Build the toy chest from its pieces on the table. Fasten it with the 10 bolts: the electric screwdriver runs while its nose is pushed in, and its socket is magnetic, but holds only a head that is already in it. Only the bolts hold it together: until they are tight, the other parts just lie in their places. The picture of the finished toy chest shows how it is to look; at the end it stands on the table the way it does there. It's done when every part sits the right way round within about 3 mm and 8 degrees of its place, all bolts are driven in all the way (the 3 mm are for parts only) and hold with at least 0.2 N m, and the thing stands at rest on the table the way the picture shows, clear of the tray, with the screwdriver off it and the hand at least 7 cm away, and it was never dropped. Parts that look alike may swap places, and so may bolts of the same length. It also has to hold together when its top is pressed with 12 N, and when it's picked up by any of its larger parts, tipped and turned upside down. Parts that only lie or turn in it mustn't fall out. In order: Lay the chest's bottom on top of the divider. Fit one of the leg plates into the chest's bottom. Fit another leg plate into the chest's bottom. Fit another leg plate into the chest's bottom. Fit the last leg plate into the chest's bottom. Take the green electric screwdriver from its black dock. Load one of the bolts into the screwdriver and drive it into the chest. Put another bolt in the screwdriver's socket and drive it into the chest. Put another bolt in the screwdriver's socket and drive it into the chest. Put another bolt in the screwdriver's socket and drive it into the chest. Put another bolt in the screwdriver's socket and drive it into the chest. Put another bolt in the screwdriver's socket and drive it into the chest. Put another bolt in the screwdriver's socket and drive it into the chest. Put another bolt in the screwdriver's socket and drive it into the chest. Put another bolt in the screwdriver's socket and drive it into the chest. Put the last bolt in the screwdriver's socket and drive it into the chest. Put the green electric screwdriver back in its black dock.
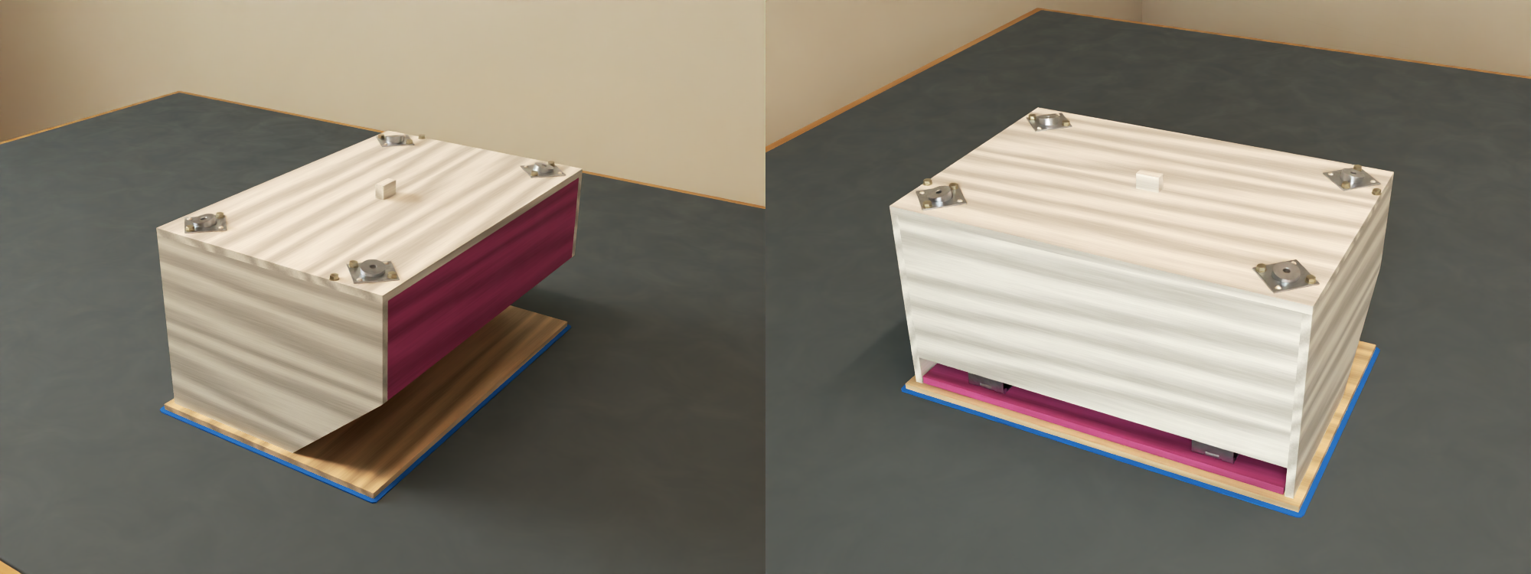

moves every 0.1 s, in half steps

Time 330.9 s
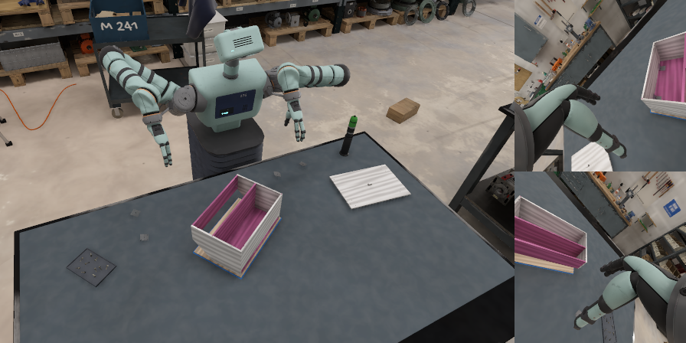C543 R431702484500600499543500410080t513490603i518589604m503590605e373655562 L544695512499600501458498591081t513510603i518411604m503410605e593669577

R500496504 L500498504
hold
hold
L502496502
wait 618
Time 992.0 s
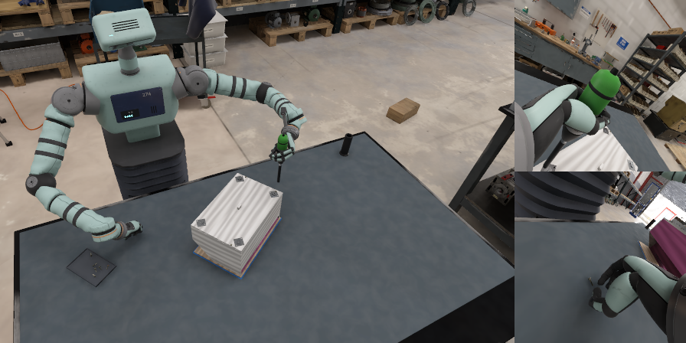C543 R396780454486598515574500568001t515529591i515550591m506536563e325725464 L524695476419521446443494582000t512466603i517461603m504463601e519699588

hold
hold
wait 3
R498498502500506498500
R498500506500514498500
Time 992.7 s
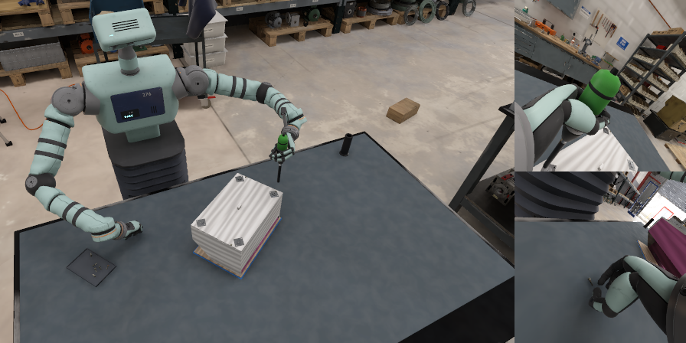C543 R396780454487598516576499565001t515529591i515550591m506536563e324725465 L524695476419521446443494582000t512466603i517461603m504463601e519699588

R498504508500524500500
R498506510500532500500
R500506514500534500500
R500508514500534500500
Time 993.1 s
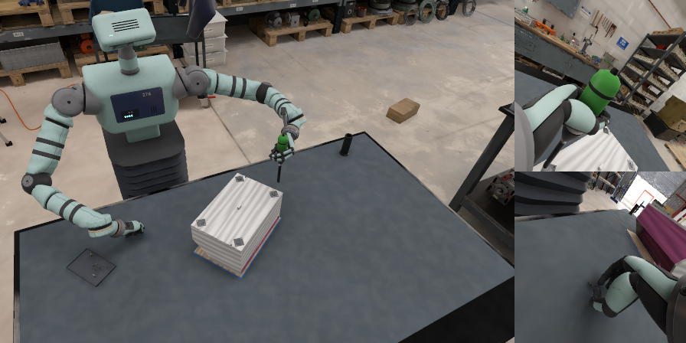C543 R397782457490598518589500546001t515529591i515550591m506536563e319727468 L524695476419521446443494582000t512466603i517461603m504463601e519699588

R498508512500532498500
R498508510500530498500
R500510508500520500500
R498512504498508500500
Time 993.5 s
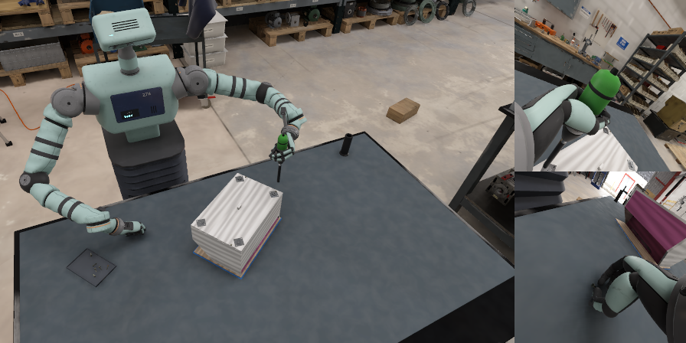C543 R397785458494598520596500529001t515529591i515550591m506536563e314729472 L524695476419521446443494582000t512466603i517461603m504463601e519699588

R498510502
R498506502500502500500
R498502502
Lt507482493
Ri500500501
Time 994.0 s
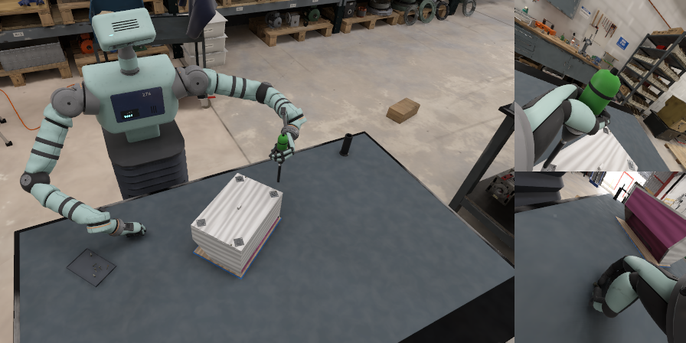C543 R397786458494598519596500527001t515529590i515550591m506536563e314730473 L524695476419521446443494582000t512466603i517461603m504463601e519699588

Rt500500501
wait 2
Rt500502499i500498499m500500499
Rt501505498i501496498m500500497
Rt501506497i501494497
Rm500500497 Li498520487
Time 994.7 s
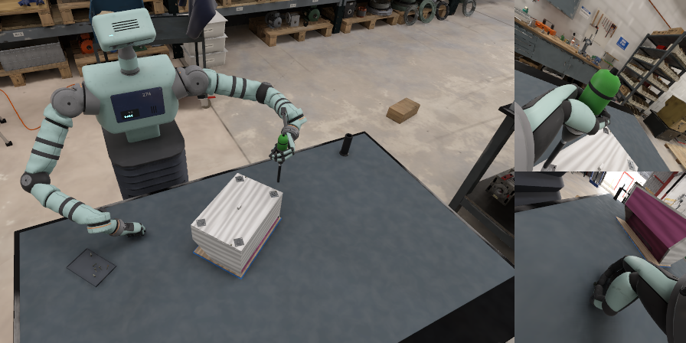C543 R397787458494598519596500527000t515534588i516546589m506536560e314730473 L524695476419521446443494582000t512466603i517461603m504463601e519699588

Rt500503499i500497499m500500497
Lt507481492
Rm500500497
Rt500503499i501497499 Li498519488
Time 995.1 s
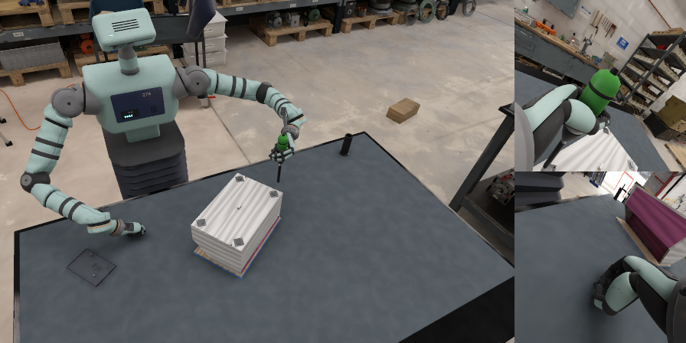C543 R397786458494598519596500528000t515534588i516545590m506537557e314730473 L524695476419521446443494582000t512466603i517462603m504463601e519699588

Ri501496499m500500497
hold
Rt500504499m500500498
Rm500501498
Ri500496498
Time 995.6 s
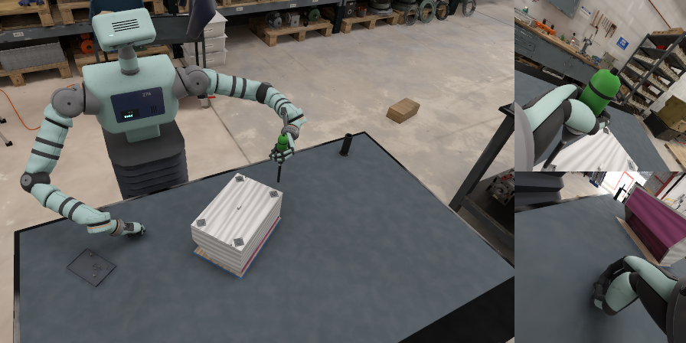C543 R397786458494598519596500527000t515534589i516545591m506537554e314730473 L524695476419521446443494582000t512466603i517462603m504463601e519699588

hold
hold
hold
hold
hold
hold
hold
hold
hold
hold
hold
Lt507480492
hold
hold
hold
Li498519489
hold
hold
Li498520488
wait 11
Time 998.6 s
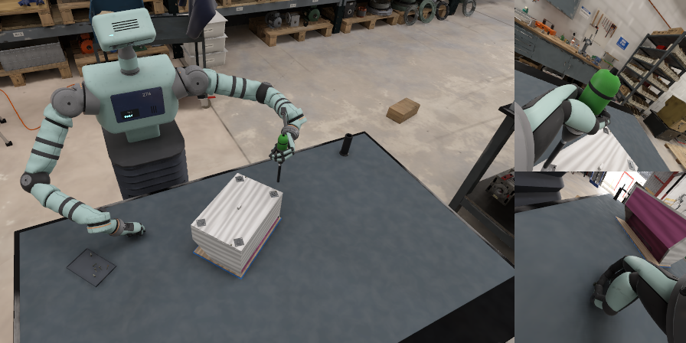C543 R397786458494598519596500528000t515534589i516545591m506537553e314730473 L524695476419521446443494582000t513466603i517461604m504463601e519699588

L490496502498502496500
R498496500 L480498500496504494500
R498490500 L466500501492508490500
R498482498 L454504501490512486500
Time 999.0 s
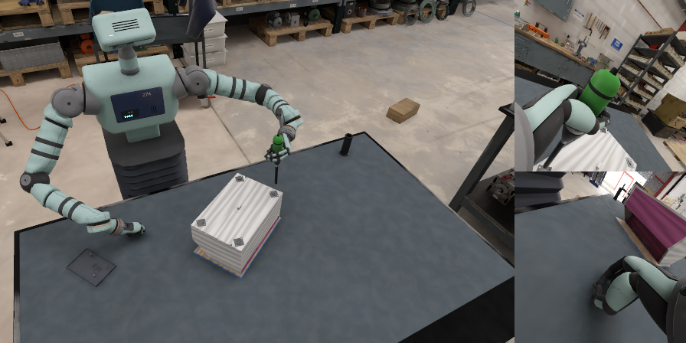C543 R397785458494598519596500527000t515534589i516545591m506537553e314730473 L519696476418523448447501585000t513466603i517461604m504463601e518702588

R500472496i501495497 L438506501486516482500
R500466492t501504498 L426506500482518480500
R500462488500502498500 L418506500480520478500e488538488
R500458484500504498500 L414506502480522478500
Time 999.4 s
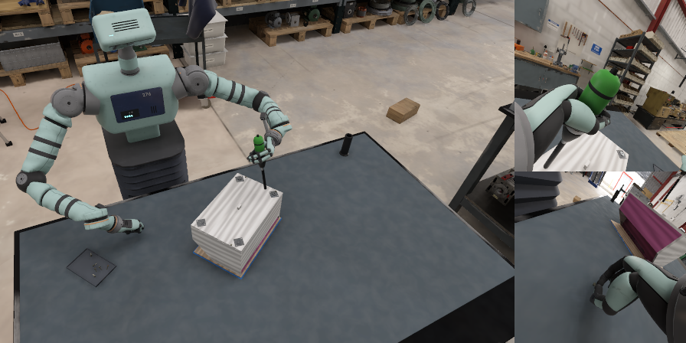C543 R398778456495598519596500526000t515534589i516545591m506537553e313727470 L502699476415529456461520590000t513466603i517461604m504463601e515710587

R500458482 L416508502479522476500
R502456480500502500500 L416508502479522476500
R502454480500504500500 L416508502480522478500
R500456478500504500500 L416508502482522478500
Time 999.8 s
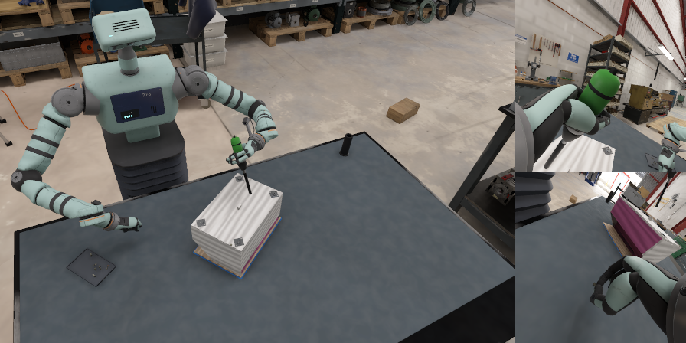C543 R398769451495598519597500524000t515534589i516545591m506537553e313722466 L484702477414537465480539590000t513466603i517461604m504463601e511719584

R500456478500504500500 L416508502479522476500
R502454480500504500500 L418510502479522476500
R504454480500504500500 L418510500480522478500
R504454480502504500500 L418508500479522476500
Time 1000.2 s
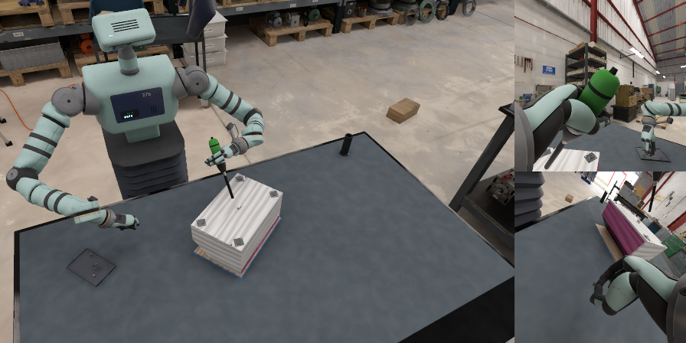C543 R399759446496598519598500521000t515534589i516545591m506537553e313717463 L466705477416546472502555584000t513466603i517461604m504463601e507726577

R502456478500504500500 L420508500479522476500
R501456476500504500500 L422510500481522476500
R504454478500504500500 L420510502481522476500
R504454480500504500500 L420510502480522478500
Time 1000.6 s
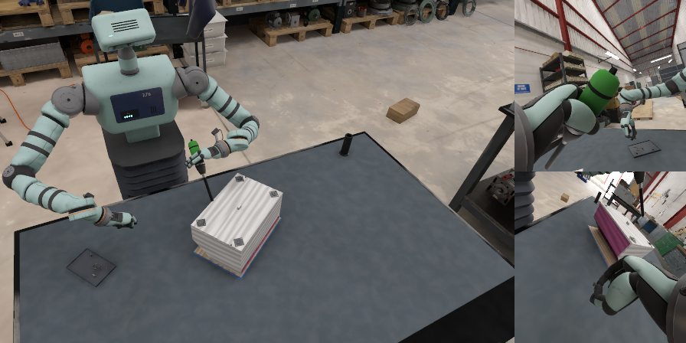C543 R400750440496598520598500518000t515534589i516545591m506537553e314711459 L448708477421557477526564572000t513466603i517461604m504463601e504730569

R504454480e512484490 L418510502480522478500
R504456480500504500500 L416510504479520476500
R504456480 L418512504479520476500t506481492
R504456480498504500500 L418512504479522476500
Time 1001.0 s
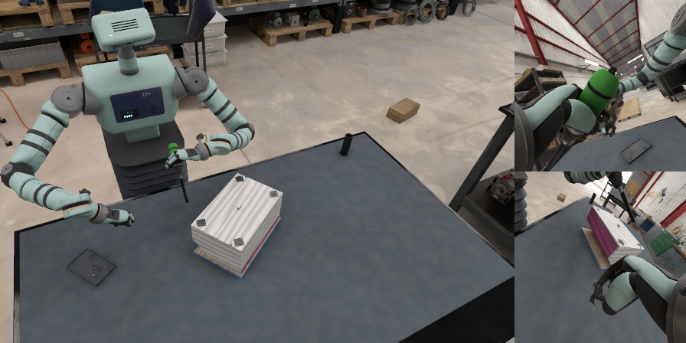C543 R401740435497598520599500515000t515534589i516545591m506537553e316707457 L430712477428566480547569556000t513466603i517461604m504463601e499733560

R504456480 L418510502479522476500
R504456480500504500500 L418510502479520476500
R504454482 L418508502480520478500
R504454482500504498500 L418504502480520478500
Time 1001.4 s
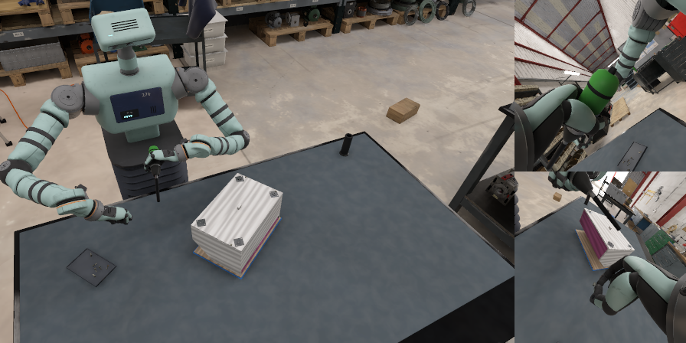C543 R402731431497598520599500513000t515534589i516545591m506537553e318701454 L412715477436574479566567535000t513466603i517461604m504463601e493733548

R504454480500506500500 L420504502479520476500
R506454480500504500500 L424506504482520478500e463494441
R506454480498504500500 L436506503484518482500
R506454482 L450506503488514484500
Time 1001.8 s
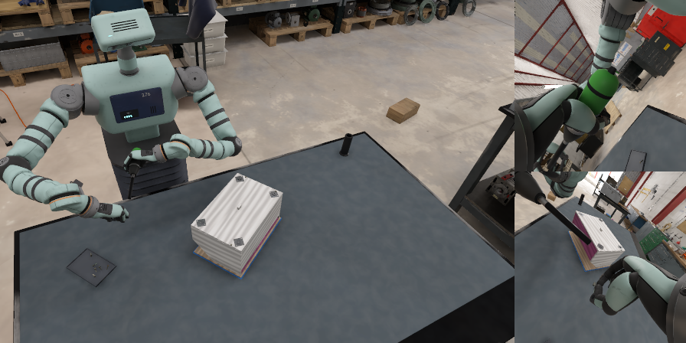C543 R403723426498598520600500509000t515534589i516545591m506537553e321696452 L397717477443579477578560518000t513466603i517461604m504463601e486732536

R504456482500504500500 L466502505492508488500
R506460484500504500500 L478498504494504494500
R506464486 L490498504496502496500
R504470488498502500500
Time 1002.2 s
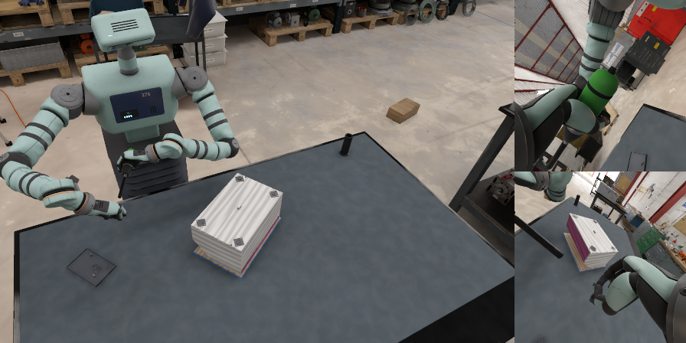C543 R404714421499598520600500507000t515534589i516545591m506537553e324690450 L392719477447582476582556512000t513466603i517461604m504463601e483731531

R502478490 L502494502500500500500
R502484496500502500500
hold
R500496502 L500496504
hold
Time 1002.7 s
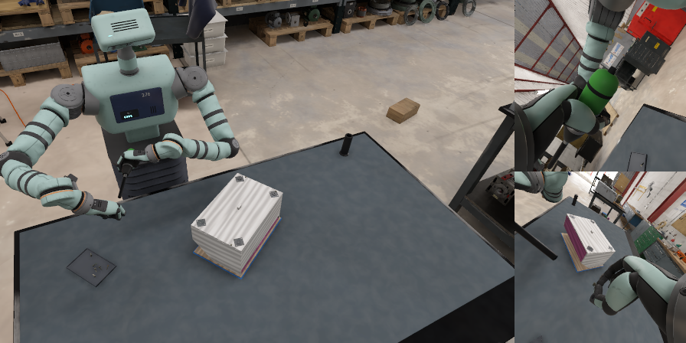C543 R404712419499598520600500506000t515534589i516545591m506537553e325689449 L392719477447581476582556512000t513466603i517461604m504463601e483731531

hold
hold
hold
hold
hold
hold
hold
hold
hold
hold
hold
hold
hold
Lt505481492
hold
hold
hold
hold
hold
hold
Rt500504498
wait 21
R500496506 L502496504498502496500
R500494510 L504498502498502490500
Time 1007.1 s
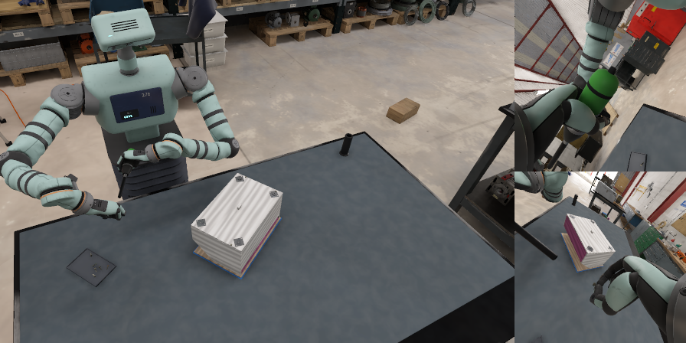C543 R404712420499598520600500506000t515534589i516545591m506537553e325689449 L392719477447582476582556512000t512466603i517461604m504463601e483731531

R498496518 L508502502498502482500
R499496526 L512506504495502474500
R499496528 L512506506493502470500
R499498528 L512504506493502470500
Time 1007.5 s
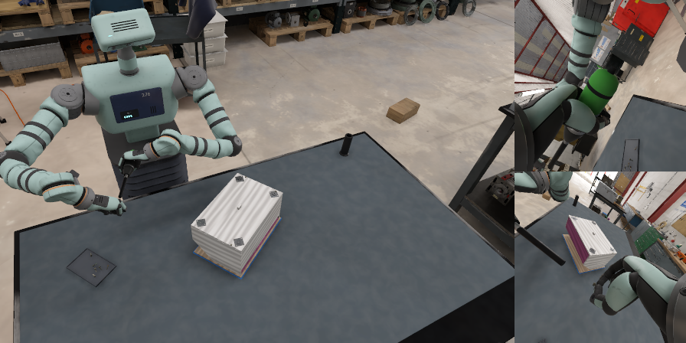C543 R404711424499598520600500506000t515534589i516545591m506537553e322689450 L394721477462589474591541508000t512466603i517461604m504463601e486724527

R499496530 L510502504495502476500
R499494532 L506500504496502484500
R499496532 L504498504498502490500
R499496530
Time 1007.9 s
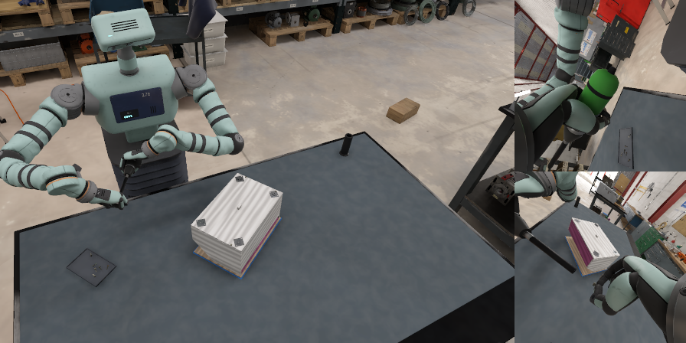C543 R403711430499598520600500506000t515534589i516545591m506537553e319689451 L396723478474592472596529506000t512466603i517461604m504463601e488719523

R499496528
R499496526
R500496522
R500496518
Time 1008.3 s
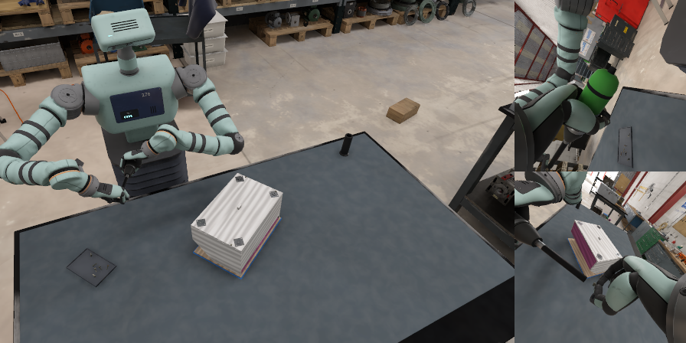C543 R403711435499598520600500506000t515534589i516545591m506537553e316689452 L396723477474592472596529506000t512466603i517461604m504463601e488719523

R500496512
R500496510
hold
Ri501495497
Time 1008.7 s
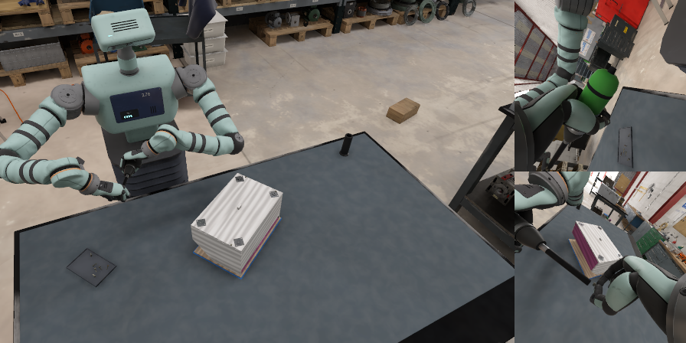C543 R403711437499598520600500506000t515534589i516545591m506537553e316689452 L396723477474592472596529506000t512466603i517461604m504463601e488719523

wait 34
R500498504
R498500506500500498500
R498500508
R498500508500500498500
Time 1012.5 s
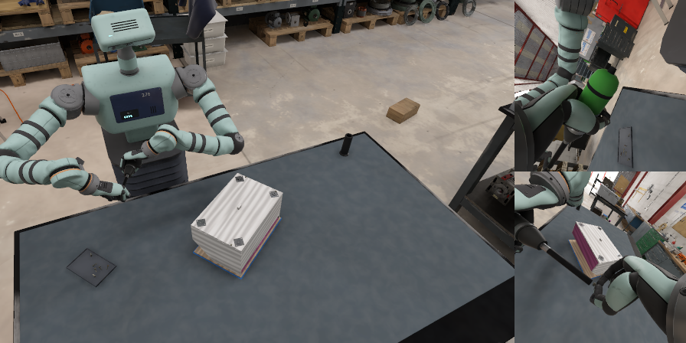C543 R403712437500598520600499506000t515534589i516545591m506537553e315690452 L396723477474592472596529506000t512466603i517461604m504463601e488719523

R498498506
hold
R500498504
R500498506
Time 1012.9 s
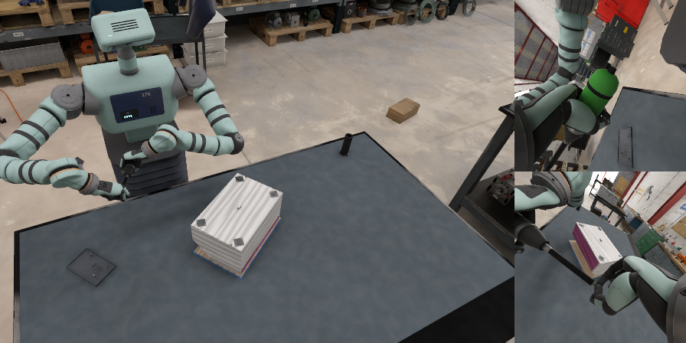C543 R402712438500598520600498506000t515534589i516545591m506537553e314690453 L396723477474592472596529506000t512466603i517461604m504463601e488719523

hold
hold
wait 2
R502496504
R504496504t500504499
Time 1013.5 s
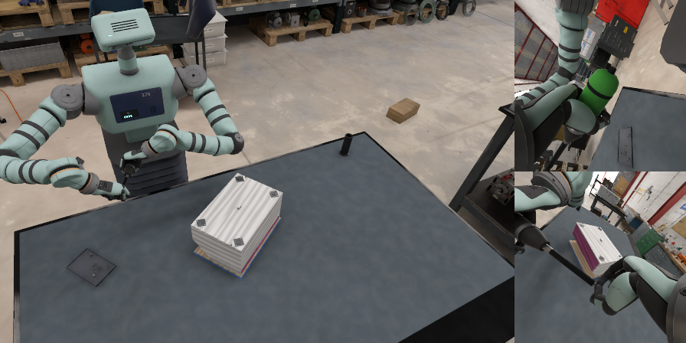C543 R403712438500598520600498506000t515534589i516545591m506537553e314690453 L396723477474592472596529506000t512466603i517461604m504463601e488719523

R502498504500500496500
R498498504500500492500
R496496504498498492500t500504498
R498496504500498494500
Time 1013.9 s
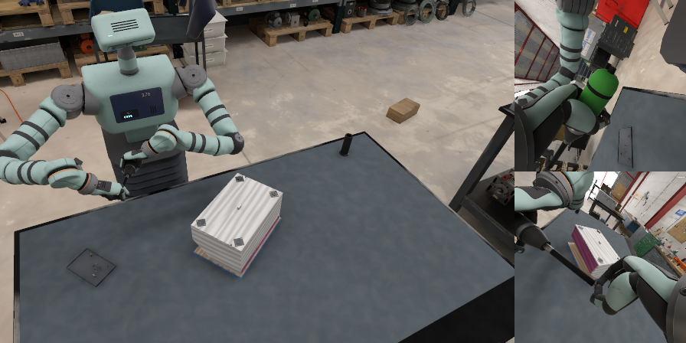C543 R402712438505598520600494507000t515534590i516545591m506537553e313692453 L396723477474592472596529506000t512466603i517461604m504463601e488719523

R500498504500500492500
R502498502500500492500
R502498502500500500500
R504496504500500508500
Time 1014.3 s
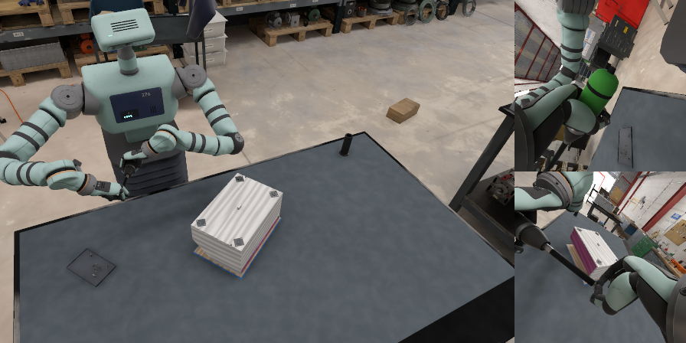C543 R403712438507598520599491506000t515534590i516545591m506537553e312693454 L396723477474592472596529506000t512466603i517461604m504463601e488719523

R502496504498500512500
R500496504498502512500
R500496504500502510500 L500494504
R500496504500500512500
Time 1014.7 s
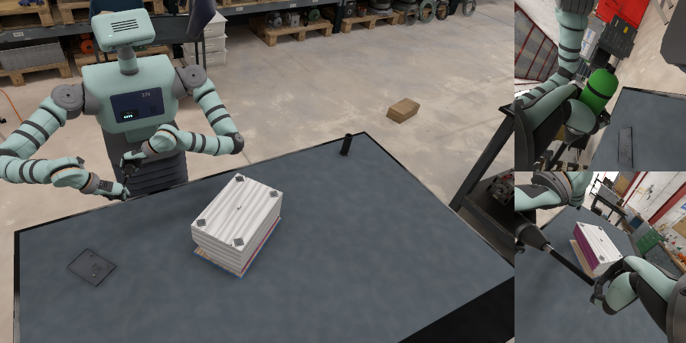C543 R403712438500598520600499506000t515534590i516545591m506537553e314690453 L396722478474592472596529506000t512466603i517461604m504463601e488719523

R500496504500500512500
R502496504498500510500
R504496504498500502500
R502496504500500494500
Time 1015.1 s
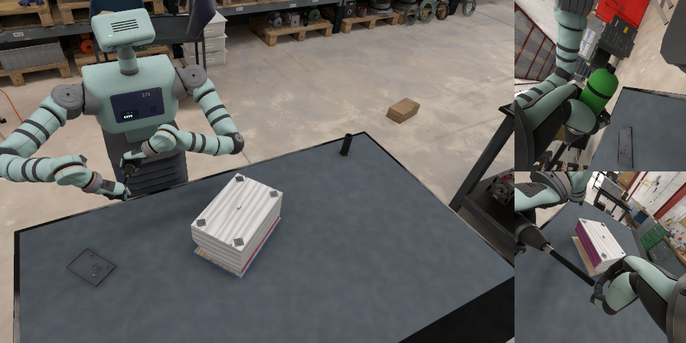C543 R403712439495598520600504506000t515534590i516545591m506537553e316688452 L396722478474592472596529506000t512466603i517461604m504463601e488719523

R498496504500500490500
R496496504500500488500
hold
hold
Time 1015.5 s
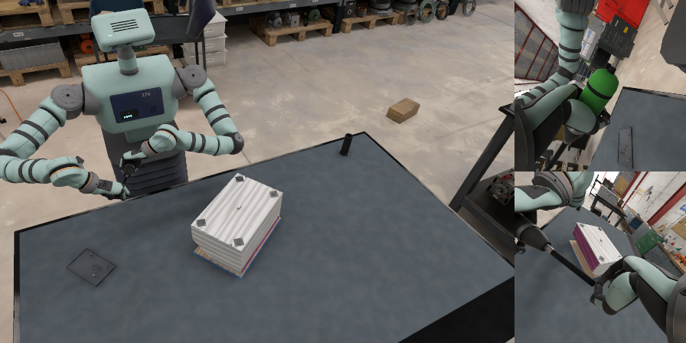C543 R402712439501598520600498506000t515534590i516545591m506537553e314690453 L396722478474592472596529506000t512466603i517461604m504463601e488719523

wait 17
Li498520487
hold
Rt500502499i501497498
Rt500499500i500501500 Li498519488
hold
Rt500498500i499502500
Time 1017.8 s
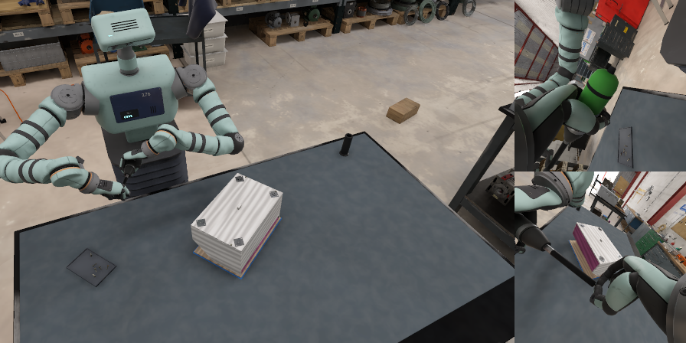C543 R402712439501598520600498506000t515533590i516546591m506537553e314690453 L396722478474592472596529506000t512466603i517462603m504463601e488719523

Rt500497500i499503500 Lt506481492
Rt500496500i499504500
Rt500496500i500504500m500499502
Rt500497500m500500505
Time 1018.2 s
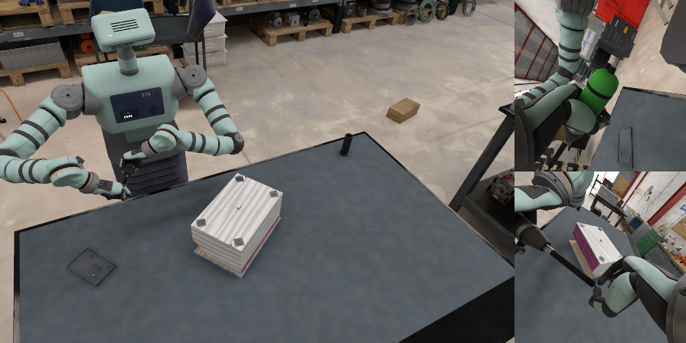C543 R402712439501598520600498506001t515529590i515550591m506537554e314690453 L396722478474592472596529506000t512466603i517462603m504463601e488719523

Rt500497501i500502501m500500505
Rm500500505
Rm500500505
hold
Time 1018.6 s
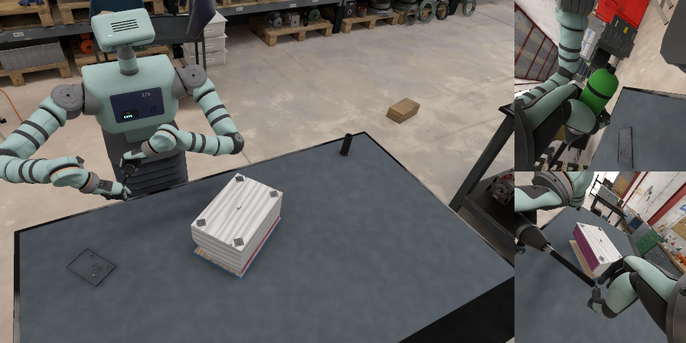C543 R402712439501598520600498506004t515527591i515551592m506537560e314690453 L396722478474592472596529506000t512466603i517462603m504463601e488719523

hold
Rm500500501
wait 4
L500496506
L500498510
